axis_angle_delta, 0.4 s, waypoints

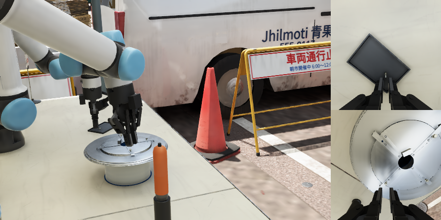R 440 -69 152, 11 -15 -98, 77 64 -1, 15. L 412 446 38, 1 0 -100, -11 -99 -1, 10. Camera 213 -1107 557, 29 91 -30, 95 -32 -4

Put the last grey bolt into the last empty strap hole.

right position: 0.0 0.0 0.0; gripper: 1.5
left position: 0.0 0.0 -1.1; rotation: 0.01 0.00 1.00 0.9
